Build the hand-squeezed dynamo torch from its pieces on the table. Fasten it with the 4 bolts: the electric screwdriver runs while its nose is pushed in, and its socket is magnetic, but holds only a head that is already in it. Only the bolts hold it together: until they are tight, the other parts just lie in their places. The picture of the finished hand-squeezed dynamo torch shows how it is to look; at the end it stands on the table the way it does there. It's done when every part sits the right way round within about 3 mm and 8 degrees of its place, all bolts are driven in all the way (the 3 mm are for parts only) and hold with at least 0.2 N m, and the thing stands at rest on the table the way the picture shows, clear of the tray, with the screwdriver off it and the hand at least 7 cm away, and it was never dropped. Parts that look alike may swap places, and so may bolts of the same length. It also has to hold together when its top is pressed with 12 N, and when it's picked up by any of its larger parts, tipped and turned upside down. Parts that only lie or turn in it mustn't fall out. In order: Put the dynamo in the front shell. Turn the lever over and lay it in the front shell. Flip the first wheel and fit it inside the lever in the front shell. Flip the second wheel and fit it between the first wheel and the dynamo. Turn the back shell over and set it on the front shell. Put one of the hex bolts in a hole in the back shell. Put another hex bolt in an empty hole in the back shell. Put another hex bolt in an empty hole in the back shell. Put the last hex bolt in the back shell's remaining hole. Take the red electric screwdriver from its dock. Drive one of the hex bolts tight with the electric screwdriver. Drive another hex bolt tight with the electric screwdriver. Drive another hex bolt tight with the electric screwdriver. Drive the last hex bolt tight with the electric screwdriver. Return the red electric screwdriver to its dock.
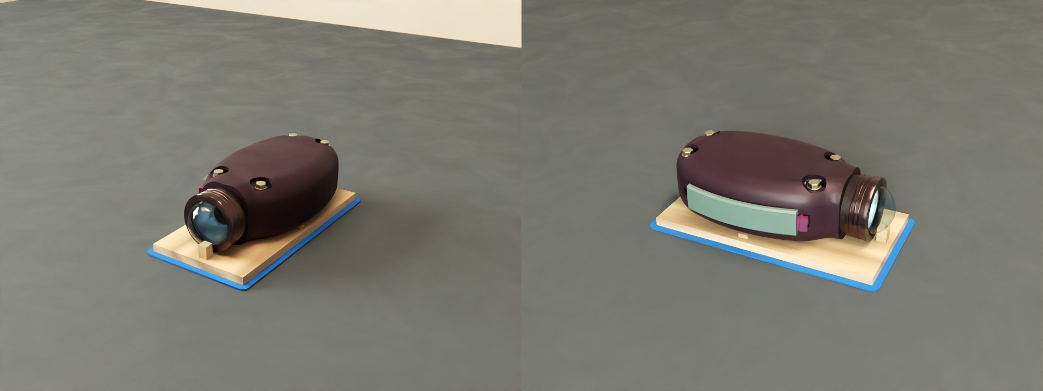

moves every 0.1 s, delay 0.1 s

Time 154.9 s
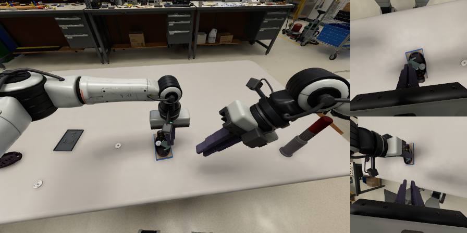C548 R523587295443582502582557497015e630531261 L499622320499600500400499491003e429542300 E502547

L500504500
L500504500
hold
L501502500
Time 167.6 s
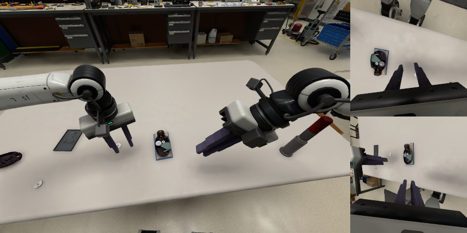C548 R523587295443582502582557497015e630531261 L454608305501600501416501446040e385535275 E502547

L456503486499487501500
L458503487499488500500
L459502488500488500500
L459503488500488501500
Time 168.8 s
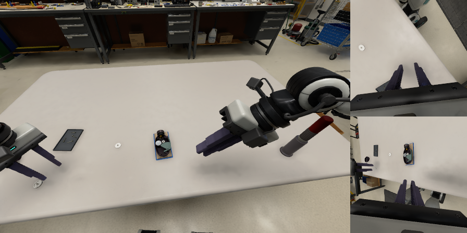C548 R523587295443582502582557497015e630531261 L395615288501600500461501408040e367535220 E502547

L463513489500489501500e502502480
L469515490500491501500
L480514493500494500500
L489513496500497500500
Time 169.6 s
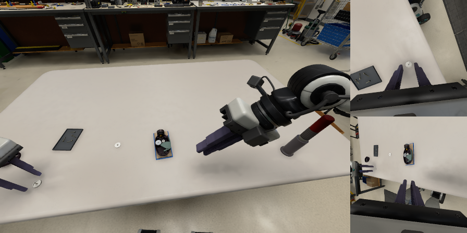C548 R523586295443582502582557497015e630531261 L381623283500600500476500403040e367534213 E502547

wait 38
L500500500500500500474
L500505500
L500510500
L500511500
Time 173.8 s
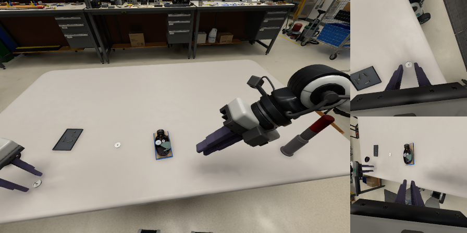C548 R523586295443582502582557497015e630531261 L381625283500600500476500403040e367534214 E502547

L500509500
L500507500
L500505500
hold
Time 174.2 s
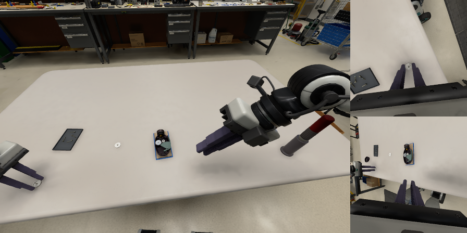C548 R523586295443582502582557497015e630531261 L381628283500600500476500403014e367534215 E502547

hold
L500500499500500500486
hold
hold
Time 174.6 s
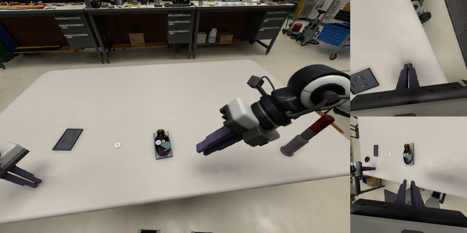C548 R523586295443582502582557497015e630531261 L381628283500600500476500403004e367534215 E502547

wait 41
R500500500500500500527
R498499500499501502500 L500497500
R496499500498502505500 L501493500
R492498500496504510500 L505488501500499498500
R489498500495506514500 L510484502499497495500
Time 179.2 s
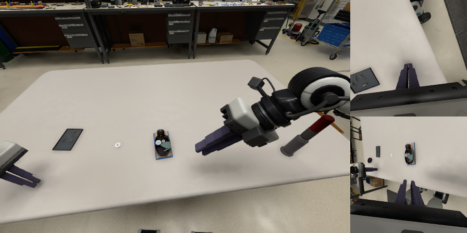C548 R521585294437577501577563492015e631533259 L382625283501600501476501403004e367534214 E502547

R486497500493507518500 L521482502499495491500
R484495500491508521500 L532481503498492488500
R485495501491508521500 L540482504497490484500
R486495500491507520500 L545485505497489482500
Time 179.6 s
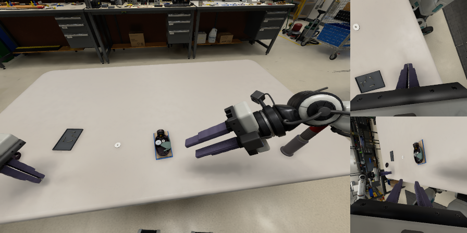C548 R515583295417556501554581475042e634540253 L395617284519598499488501401004e367534214 E502547

R487495500491505519500 L547485505496488481500
R487496500490504519500 L549483504495488480500
R487495501489504521500 L549482505494489479500e499505506
R487494501489504521500 L549483506494489479500
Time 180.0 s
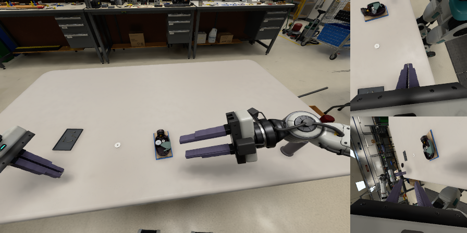C548 R509581295404528501525587459042e634551251 L416609287547588498505495400004e367534218 E502547

R488494501490503519500 L550482506492489479500
R490495500491502517500 L551480505491490479500
R493497500493501513500 L551480505491490479500
R495497500496500508500 L550480505490491479500
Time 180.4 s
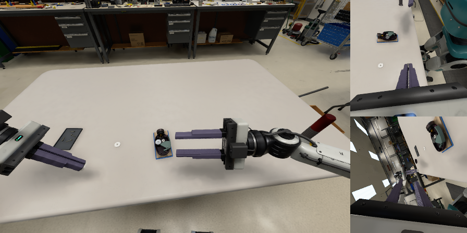C548 R505578295400504502502584446042e631563249 L439599289572569497517478404004e366535223 E502547

R497498500498500504500 L549481505489492479500
L548481505489492479500
L547480505489493480500e502501521
L546479505488494480500
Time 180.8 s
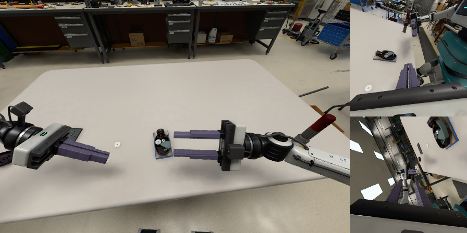C548 R504579295400500502499583445042e630565249 L461591292591542496517456412004e367537232 E502547

L546480505487495480500
L546480505487496480500e506509531
L543481504489497482500
L539484504491498485500
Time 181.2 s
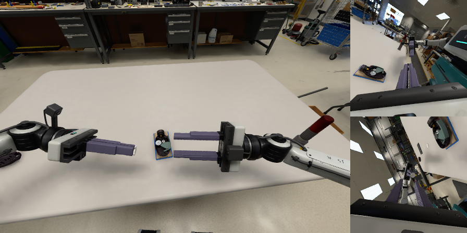C548 R504580295400500502499583445042e630566248 L480582294599514496506436424004e369542245 E502547

L535489503493499488500
L531493502495499492500e510510524
L525496501498499496500
L520498500
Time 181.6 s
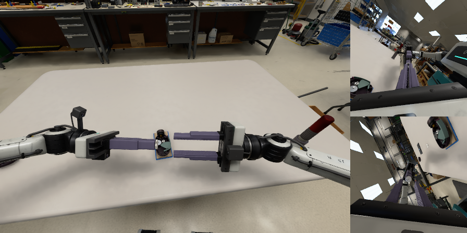C548 R504579295400500502499583445042e630565248 L494578295600500497498430429004e374546255 E502547

L513500499500500500500
L508501499
hold
L501500500
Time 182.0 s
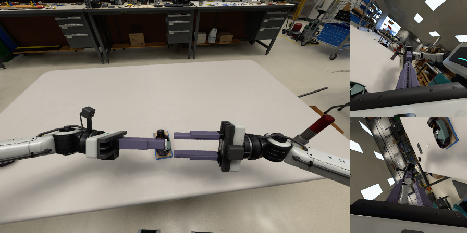C548 R504579295400500502499583445042e630565248 L498578295600500497498430429004e375547258 E502547

hold
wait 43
R498500500500500500492
R494500500500500501500
R490500500
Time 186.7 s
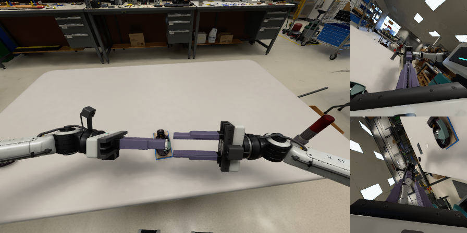C548 R503579295400500502499583445033e630566249 L498578295600500497498430429004e375547258 E502547

R490500501
R492500501
R495500500
R497499500
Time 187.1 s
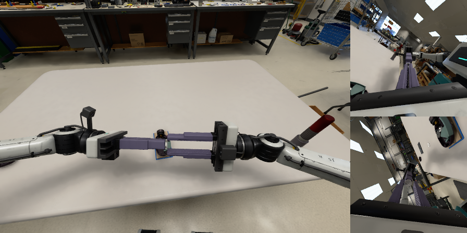C548 R499579295400499502498583445034e628568251 L498578295600500497498430429004e375547258 E502547

hold
hold
R500500500500500500466
hold
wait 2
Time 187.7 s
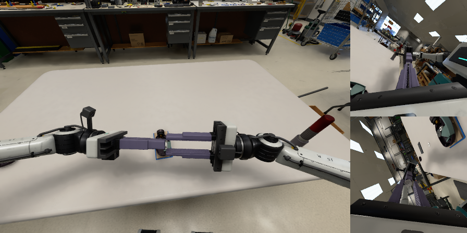C548 R499579295400500502498583445030e628568252 L498578295600500497498430429004e375547258 E502547

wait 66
L500500500500500500514
L500500500500500500511
hold
hold
hold
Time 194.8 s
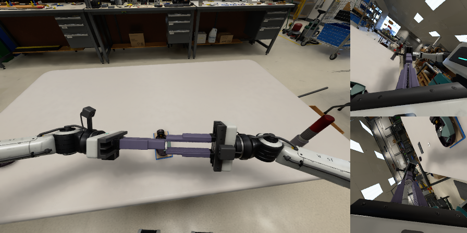C548 R499579295400499502498583445026e628568252 L498578295600500497498430429016e375547258 E502547

hold
hold
R501500500 L496500500
R503500501 L491500501
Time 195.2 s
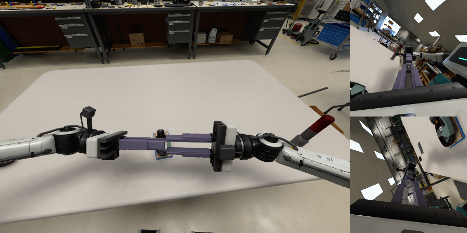C548 R499579295400500502498583445026e628568252 L498578295600500497498430429015e375547257 E502547

R505501501501500499500 L484500501
R506503502503500497500 L478501501500500501500
R503505503507499493500 L476502501500500506500
R500508506511498489500 L476503500500500511500
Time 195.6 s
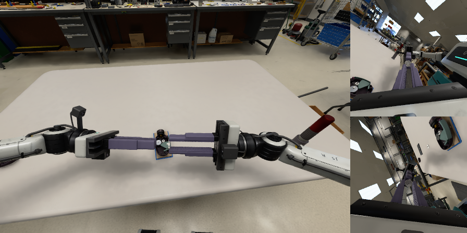C548 R501580296400505502503586450026e629565252 L489579296600504497501430429015e372544251 E502547

R498512509515498486500 L479504500501501515500
R496514511518497483500 L483506500501501519500
R494514511519495482500 L484507501500500521500
R494514512519494481500 L482506501500500522500
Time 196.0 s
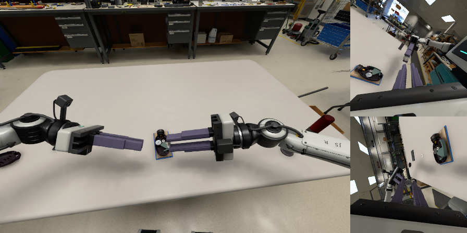C548 R499586301404528501527593474026e627555261 L481581296595531497520433428015e369538244 E502547

R495514512519493481500 L481506500501500522500
R496513511518492482500e485463528 L481506501501500523500
R496513511517491482500 L479506501500500524500e501490503
R496513512516490482500e478469525 L479506501500500523500
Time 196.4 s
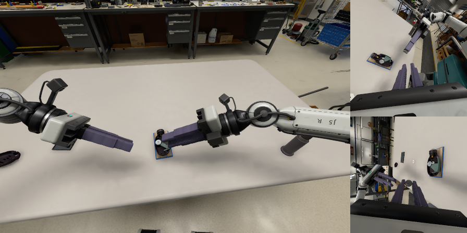C548 R497591306415553501553585505026e620540274 L472584296578562497541445428015e368534242 E502547

R496513512515489482500 L481505501501500521500
R497514512514489483500 L484504500500500517500
R497512511513487483500 L489502500500500512500
R497512511513486483500 L493501500500500507500
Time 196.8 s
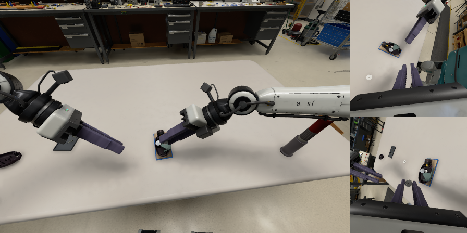C548 R495598311432573500570564533026e609531284 L465587296560580498554458427015e369532245 E502547

R497512511512485483500 L497501500500500503500
R497512511511485483500
R497511510510484482500
R498511511509483482500
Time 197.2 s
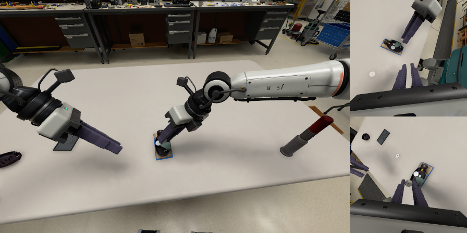C548 R493603315454589501572537559026e594525291 L464587296557582498555460427015e370531246 E502547

R498511511507482482500 L500500500500500500500
R497511512506481483500
R497510511505480483500
R498511510504481483500
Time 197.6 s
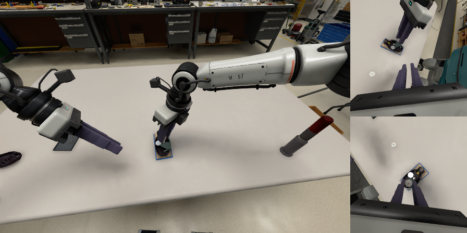C548 R492608320480598499557513581026e575523296 L464587296557582498556460427015e370531246 E502547

R499512510503483485500
R499512509502486487500
R499513506502490491500
R499514503501494495500
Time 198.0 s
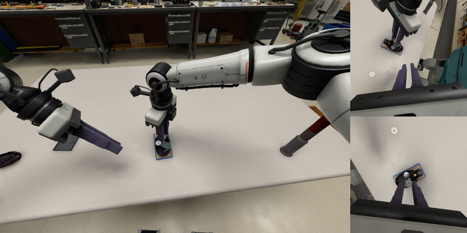C548 R491614324500600500539500592026e559525297 L464587296557582498556460427015e370531246 E502547

R500511501
R501507501
R500503500
hold
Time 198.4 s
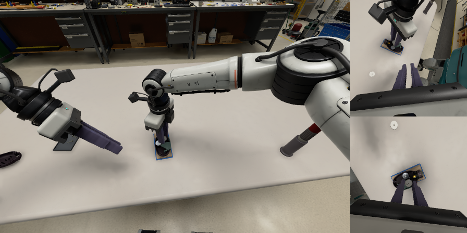C548 R491617324501600500537499593026e558527297 L464587296557582498555460427015e370531246 E502547

hold
hold
R500500500
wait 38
R499501500500500499500
R499502500
R500503500
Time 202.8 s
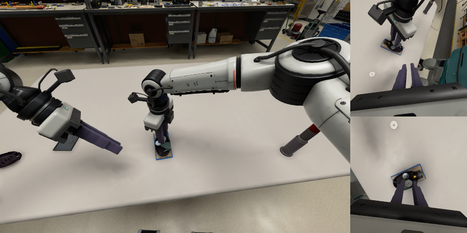C548 R491618324502600500537499593026e557527297 L464587296557582498555460427015e370531246 E502547

hold
R500501500
R500501500
hold
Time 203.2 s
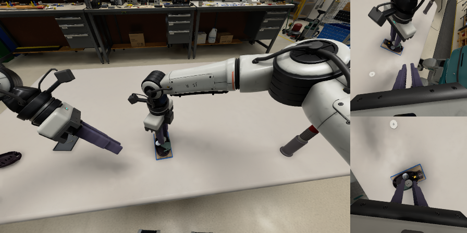C548 R491619324502600500537499593026e557528297 L464587296557582498555460427015e370531246 E502547

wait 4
R500501500
hold
hold
hold
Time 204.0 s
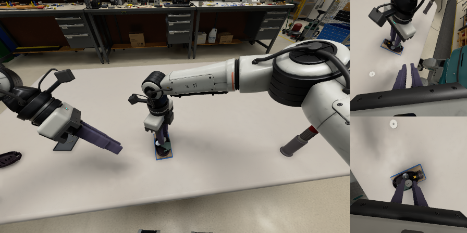C548 R491619324502600500537499593026e557528297 L464587296557582498555460427015e370531246 E502547

hold
hold
hold
R500501500
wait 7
R500501500
R500502500
R500503500
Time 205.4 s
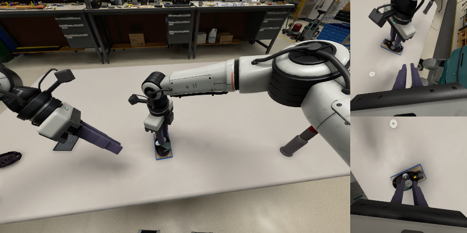C548 R491619324502600500537499593026e557528297 L464587296557582498555460427015e370531246 E502547

R500504500
R500504500
R500504500
R500504501
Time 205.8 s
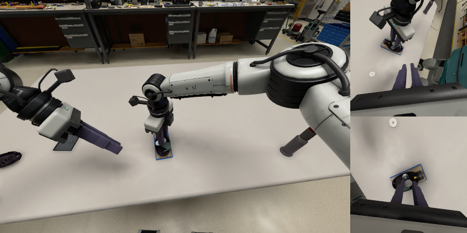C548 R491621324502600500537499593026e556529297 L464587296557582498555460427015e370531246 E502547

R500504501
R500503500
hold
hold
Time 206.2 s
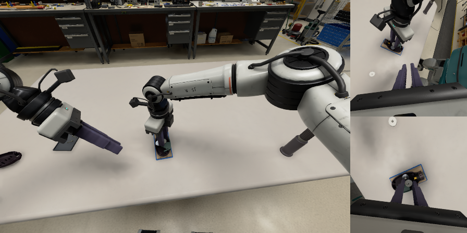C548 R491622324502600500537499593026e556530297 L464587296557582498555460427015e370531246 E502547

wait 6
R500500501500500500515
R500500501500500500503
hold
hold
hold
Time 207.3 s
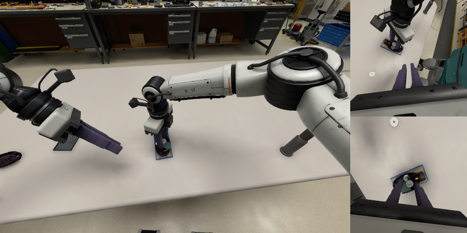C548 R491622324502600499537500593038e556530297 L464587296557582498555460427015e370531246 E502547

hold
hold
hold
hold
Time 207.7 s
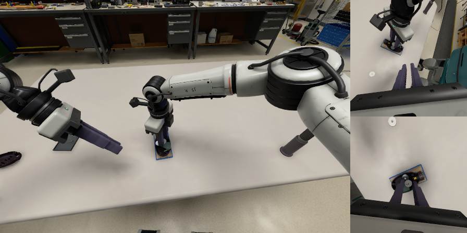C548 R491622324502600500537499593029e556530297 L464587296557582498555460427015e370531246 E502547

hold
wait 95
R500498500
R501495499500500500506
R501490499
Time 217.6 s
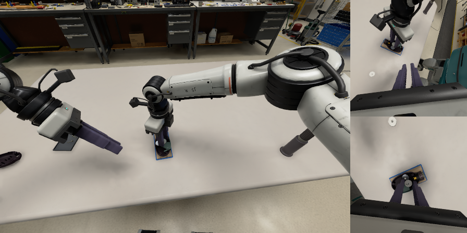C548 R491622324502600500537499593029e557529297 L464587296557582498555460427015e370531246 E502547

R500485500 L500500500500500500525
R499479500 L499502502500500502500
R499475500 L496506505501501503500
R503474500 L492513511501502507500
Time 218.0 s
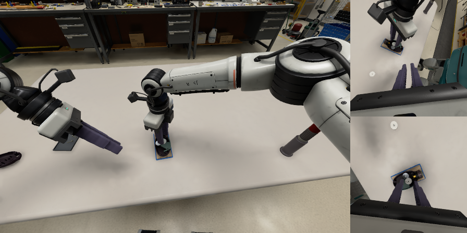C548 R491614324502600500537499593035e558525297 L464588297556583498556461427016e370531247 E502547

R509473500e508481497 L487519516501502511500
R515474500 L484524521502502513500e510492522
R520476499 L481526524502503515500
R519481499 L480526525502503516500
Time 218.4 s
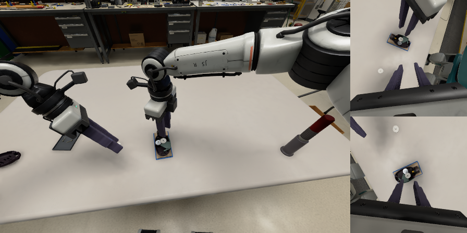C548 R496601324502600500537499593035e565515295 L458596305541591498559472424040e374527257 E502547

R513487500 L481527523502503515500
R507493499 L480527523502503515500
L480527524502503516500
R501500500 L481526523502503515500
